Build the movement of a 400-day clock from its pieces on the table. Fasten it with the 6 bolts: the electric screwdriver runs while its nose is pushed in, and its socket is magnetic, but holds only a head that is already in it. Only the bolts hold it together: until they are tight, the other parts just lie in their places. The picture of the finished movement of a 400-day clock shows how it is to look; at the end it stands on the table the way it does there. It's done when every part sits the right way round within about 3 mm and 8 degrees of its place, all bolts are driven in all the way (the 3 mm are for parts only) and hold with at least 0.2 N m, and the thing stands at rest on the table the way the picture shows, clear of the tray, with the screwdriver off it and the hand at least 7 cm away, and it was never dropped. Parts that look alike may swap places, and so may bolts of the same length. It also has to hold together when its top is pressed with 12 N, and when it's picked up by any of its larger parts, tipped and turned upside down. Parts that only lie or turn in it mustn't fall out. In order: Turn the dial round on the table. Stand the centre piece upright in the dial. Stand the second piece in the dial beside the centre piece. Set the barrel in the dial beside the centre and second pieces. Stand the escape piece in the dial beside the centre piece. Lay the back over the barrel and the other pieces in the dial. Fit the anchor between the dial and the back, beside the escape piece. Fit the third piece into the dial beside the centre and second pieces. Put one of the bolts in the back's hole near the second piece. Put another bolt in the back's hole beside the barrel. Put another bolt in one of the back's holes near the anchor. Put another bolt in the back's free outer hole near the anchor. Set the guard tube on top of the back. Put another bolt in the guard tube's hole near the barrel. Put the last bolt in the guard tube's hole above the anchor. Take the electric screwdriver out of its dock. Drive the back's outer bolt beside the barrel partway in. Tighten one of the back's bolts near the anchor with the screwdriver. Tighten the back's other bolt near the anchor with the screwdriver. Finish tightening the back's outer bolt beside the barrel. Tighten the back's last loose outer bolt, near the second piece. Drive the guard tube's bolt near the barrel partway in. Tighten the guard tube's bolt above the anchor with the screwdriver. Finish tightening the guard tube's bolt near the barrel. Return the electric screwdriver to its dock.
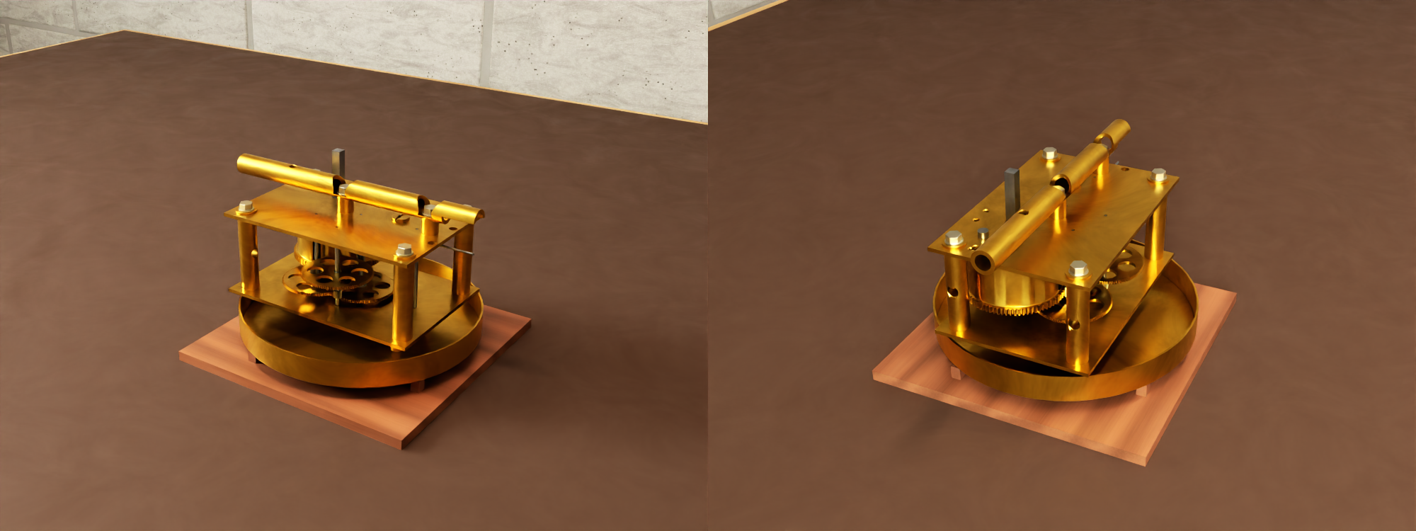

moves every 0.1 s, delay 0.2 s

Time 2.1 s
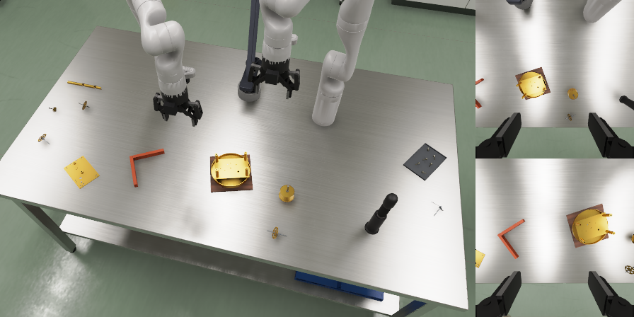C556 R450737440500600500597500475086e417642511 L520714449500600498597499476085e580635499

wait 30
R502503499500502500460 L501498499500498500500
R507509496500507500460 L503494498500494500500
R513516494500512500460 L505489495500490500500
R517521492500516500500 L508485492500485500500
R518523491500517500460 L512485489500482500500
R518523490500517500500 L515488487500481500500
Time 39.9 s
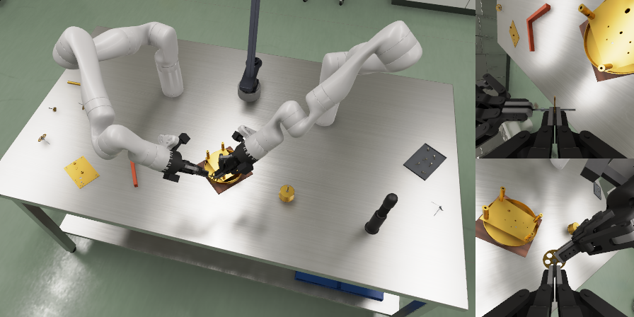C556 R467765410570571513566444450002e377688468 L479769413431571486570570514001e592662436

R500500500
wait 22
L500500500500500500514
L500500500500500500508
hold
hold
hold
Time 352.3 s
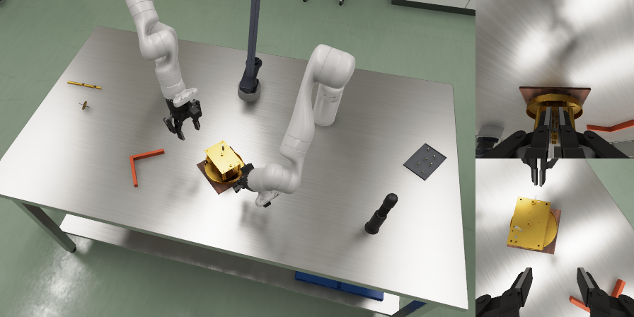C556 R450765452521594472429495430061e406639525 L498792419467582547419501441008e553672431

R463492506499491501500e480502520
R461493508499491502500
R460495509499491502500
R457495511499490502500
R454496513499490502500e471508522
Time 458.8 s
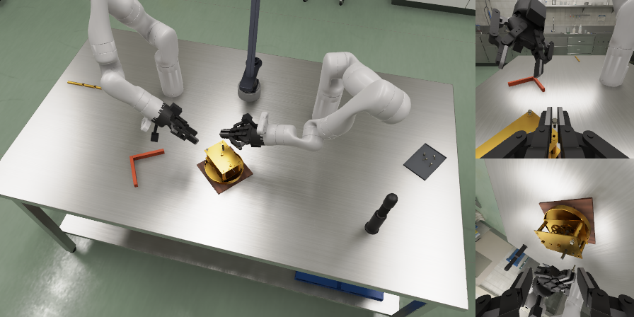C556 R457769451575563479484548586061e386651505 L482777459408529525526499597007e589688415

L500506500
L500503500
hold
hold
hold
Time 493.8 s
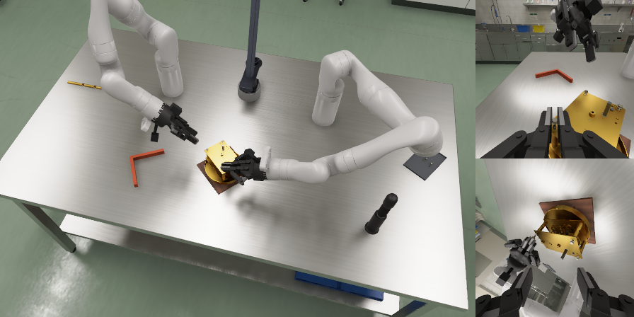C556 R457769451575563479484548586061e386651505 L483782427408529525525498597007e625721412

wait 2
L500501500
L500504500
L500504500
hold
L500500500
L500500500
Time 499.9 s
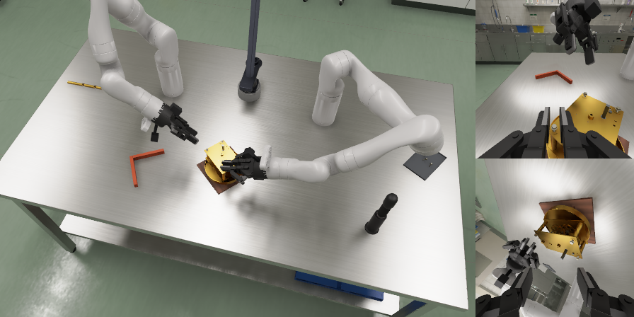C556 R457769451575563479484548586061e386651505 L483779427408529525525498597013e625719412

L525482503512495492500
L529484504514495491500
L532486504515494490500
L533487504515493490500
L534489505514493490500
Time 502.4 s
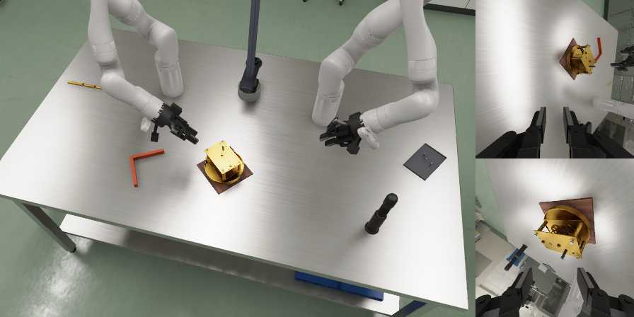C556 R457769451575563479484548586061e386651505 L569760439433572516430431517024e612644478

L536503503510487491500
L535503503510487492500
L535503504509487492500
L535504504509486492500
L535504504508486491500
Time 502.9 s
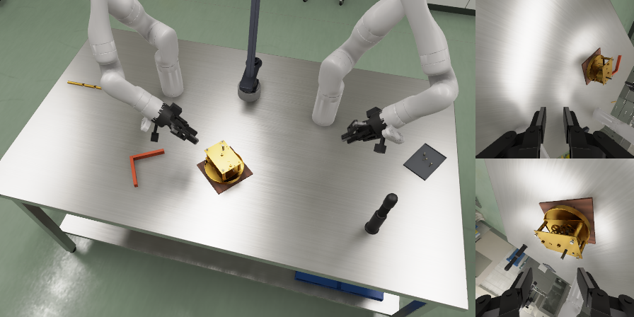C556 R457769451575563479484548586061e386651505 L588761441440579514420441486024e611642481

L534505505508486492500
L534505505508486492500
L534506504508485492500
L533506503507485492500
L534507503506485492500
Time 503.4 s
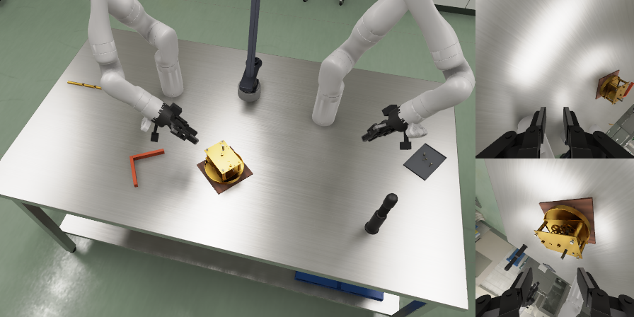C556 R457769451575563479484548586061e386651505 L606764443448585511420457457024e611642482

L534507504506485492500
L533507504506485493500
L533508504506485493500e508503499
L534509504506484492500
L534510504505484492500
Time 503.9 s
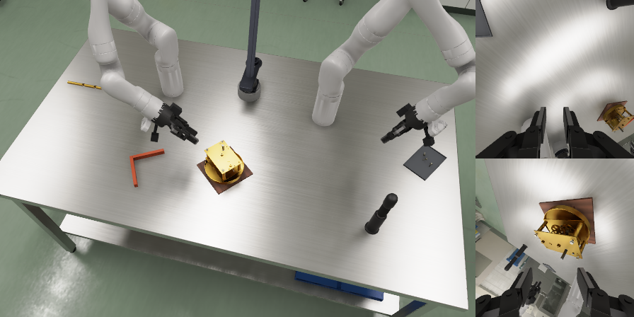C556 R457769451575563479484548586061e386651505 L624767446457590508431473432024e613643481

L534510504505484493500
L533511504504484493500
L532512504504484493500
L532513503504483493500
L532514503504483493500
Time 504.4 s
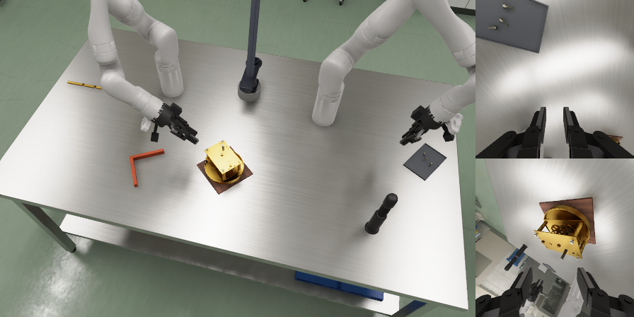C556 R457769451575563479484548586061e386651505 L641772448467594505452487413024e618645479

L531515503503483493500
L531515503502484493500
L530516504502484494500
L529517504502483494500
L528519504502483494500
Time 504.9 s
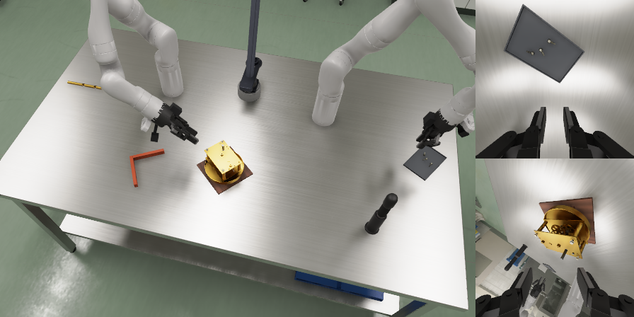C556 R457769451575563479484548586061e386651505 L658780450476597502480497402024e623648475

L527521503501483493500
L526523503501483493500
L524523504500483494500
L520522503500485495500
L515516502500489496500
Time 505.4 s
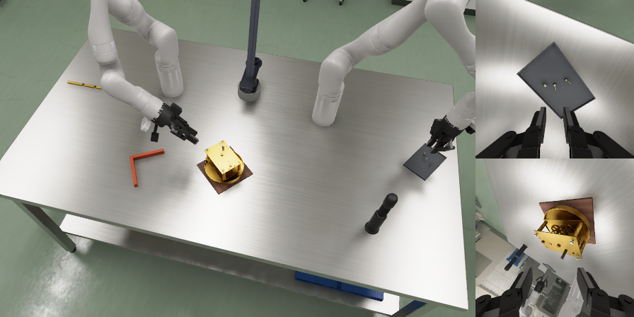C556 R457769451575563479484548586061e386651505 L672791452487599499511500401024e629654470

L508509500500494497500
L504503500500497498500
hold
hold
hold
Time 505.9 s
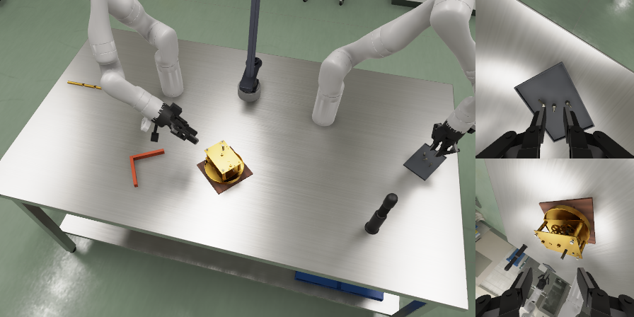C556 R457769451575563479484548586061e386651505 L678797453492600497525499403024e634657467

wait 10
L500501500
hold
hold
hold
hold
hold
L500501500500500500489
L500504500500501500500
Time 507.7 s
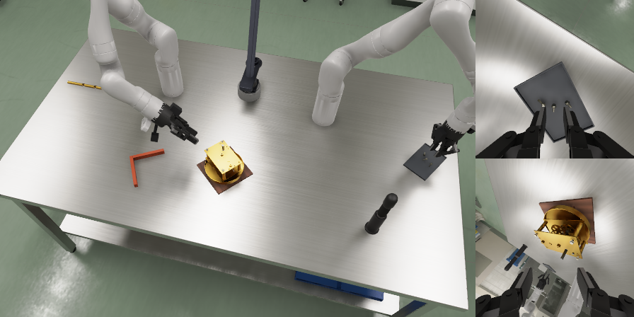C556 R457769451575563479484548586061e386651505 L678797453492600497525499403024e633657467

L499509501500502500500
L499514501500503500500
L499517501500503500500
L498516500500502500500
L498513500
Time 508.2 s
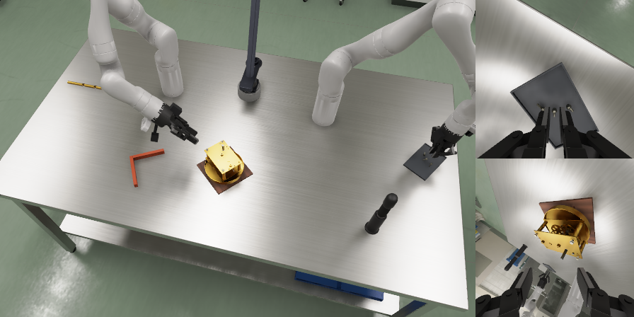C556 R457769451575563479484548586061e386651505 L677801453492600498522499402013e635659466

L500509499500501500500
L500506500
hold
L500501500
hold
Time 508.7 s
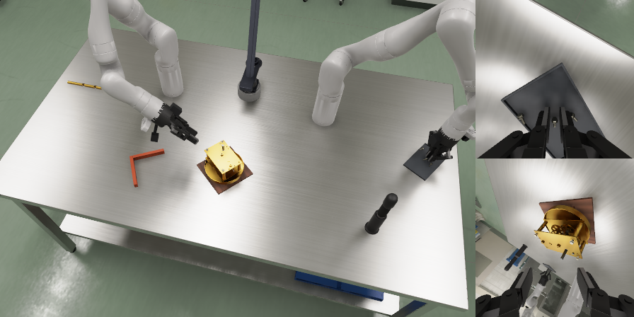C556 R457769451575563479484548586061e386651505 L677806453492600498520500402013e639662464

hold
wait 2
Le497500496
L500500500500500500487
hold
hold
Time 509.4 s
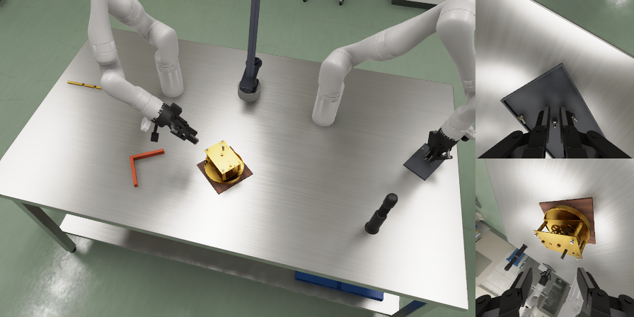C556 R457769451575563479484548586061e386651505 L677807453492600498520499402013e639662464

hold
hold
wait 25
L500497500
L500491500
L500482500500502501500
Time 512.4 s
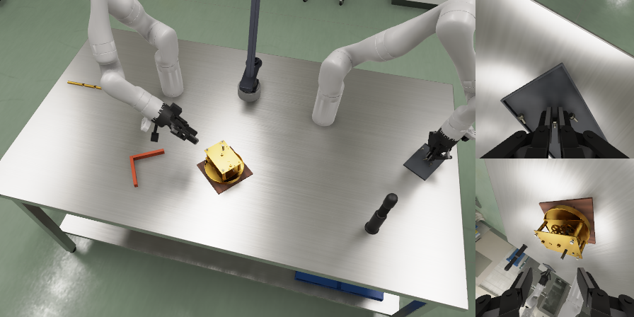C556 R457769451575563479484548586061e386651505 L677807453492600498520500402007e639663463

L499476500500505502500
L498471500500508503500
L497467500500513504500
L496465499500516505500
L494465499500517506500
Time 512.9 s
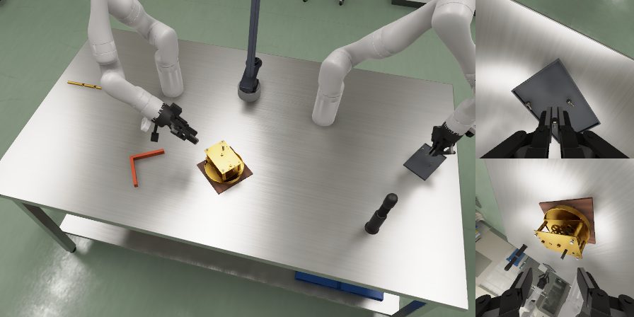C556 R457769451575563479484548586061e386651505 L676797453489599498514500401007e634658466

L491466499499517507500
L488466497499517507500
L484468497498518507500
L482469497498518507500
L479470497498517507500
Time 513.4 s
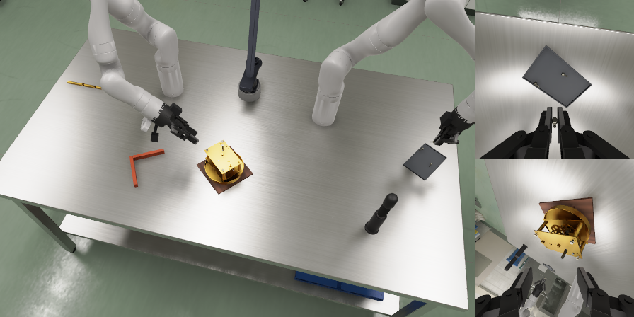C556 R457769451575563479484548586061e386651505 L673779452480598501484498401007e629652472

L475472495497517508500
L473475494497518508500
L472477495497517508500
L470479495496517507500
L468481495495517507500
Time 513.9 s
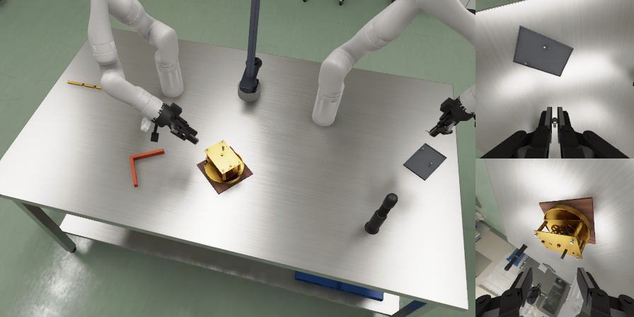C556 R457769451575563479484548586061e386651505 L661764450469595505455490411007e623648477

L467483495495516508500
L467485495496516508500
L467487495495516508500
L466489495495516508500
L466490495494515508500
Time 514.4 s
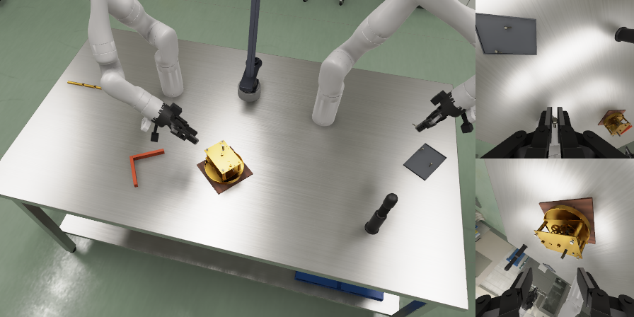C556 R457769451575563479484548586061e386651505 L645754447460591508432476430007e618645480

L464491495494515508500
L464493495493515508500
L464494495493515508500
L465495495493514508500
L465495495493514508500
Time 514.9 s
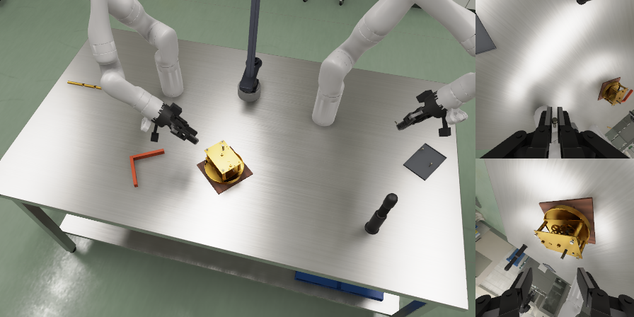C556 R457769451575563479484548586061e386651505 L627749444451586511420460455007e613643483

L465497496492514508500
L464497496492514508500
L464499496492514508500
L464499495491514509500
L464500495490514509500
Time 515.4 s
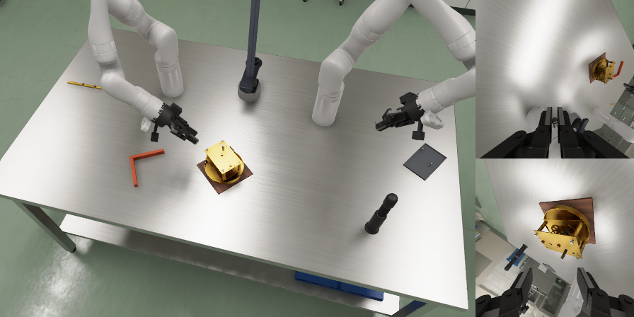C556 R457769451575563479484548586061e386651505 L608747442442581514418445483007e610641484

L462501495490513509500
L462501495490513509500
L463502496490513509500
L463503497490513509500
L463504496489512509500
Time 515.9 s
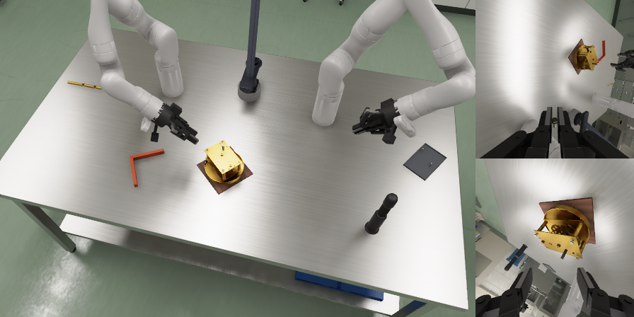C556 R457769451575563479484548586061e386651505 L588747439434574516428432514007e609641482

L463504496489512509500
L463504496489512509500
L463505496489511509500e509505490
L464506497488511510500
L465507497488510510500
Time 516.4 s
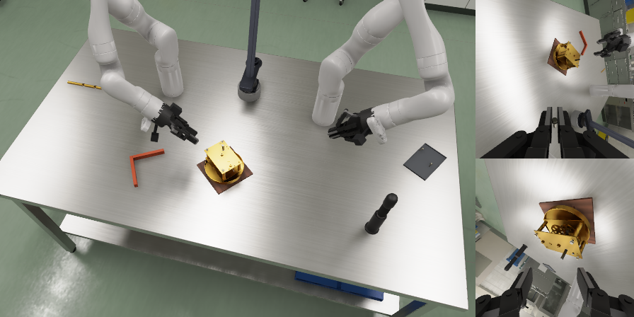C556 R457769451575563479484548586061e386651505 L569749437428566519445428543007e611643478

L465507497488510510500
L464507497487510509500
L464508498487510509500
L465509498487509510500
L465510498487509510500
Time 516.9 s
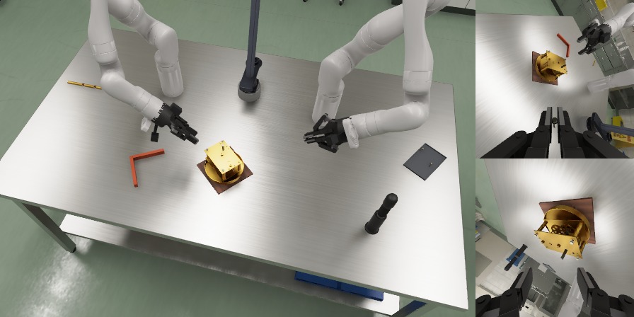C556 R457769451575563479484548586061e386651505 L549753435421558521469432567007e616647470

L465511498487508510500
L465511499487508510500
L466512500486508510500
L466512500486508509500
L466513500486507509500
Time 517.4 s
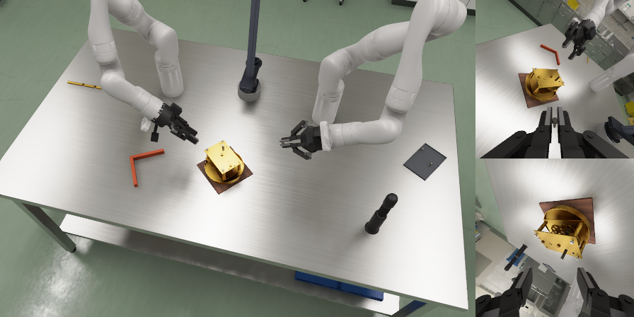C556 R457769451575563479484548586061e386651505 L531758434415548523493447584007e622656457

L466514501486506510500
L467515502486506510500
L467516502486506510500
L468517503485506510500
L469519504485505510500
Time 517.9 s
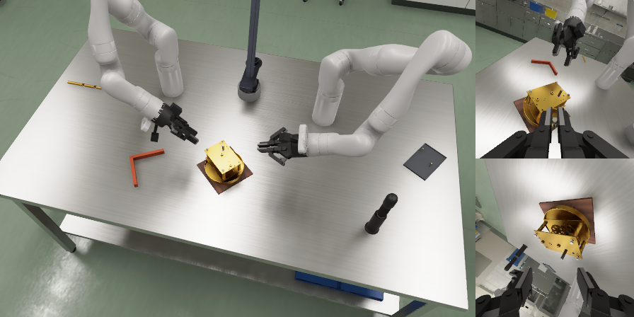C556 R457769451575563479484548586061e386651505 L513765435411539524513470595007e628673439

L474520504487504509500
L480520503491503507500
L488519501494502504500
L495517500
L499514500
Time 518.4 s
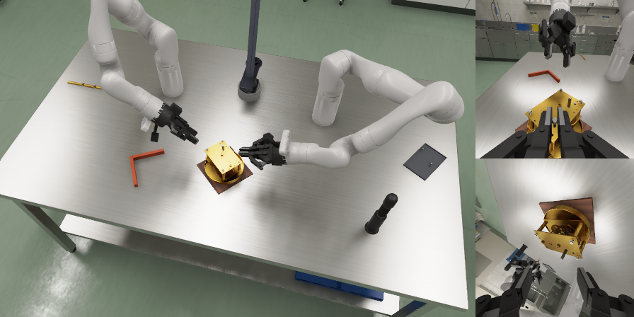C556 R457769451575563479484548586061e386651505 L498774437408530525525496597007e631700422

L500511500
L500507500
L501504499
L501502499
hold
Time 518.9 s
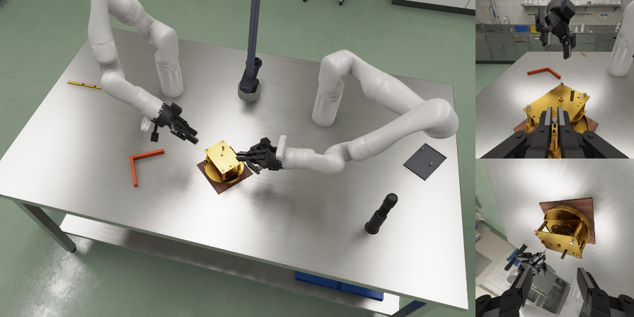C556 R457769451575563479484548586061e386651505 L496781437408529525526499597007e632709418

hold
hold
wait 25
Le503504500
hold
hold
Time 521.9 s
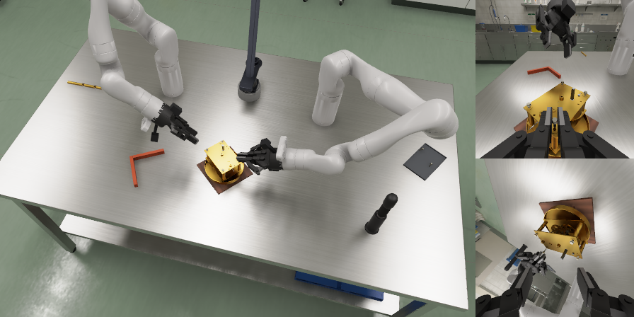C556 R457769451575563479484548586061e386651505 L497781437408530525526499597007e632710418

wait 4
L500501500
L500502500
L501503500
hold
L500501499
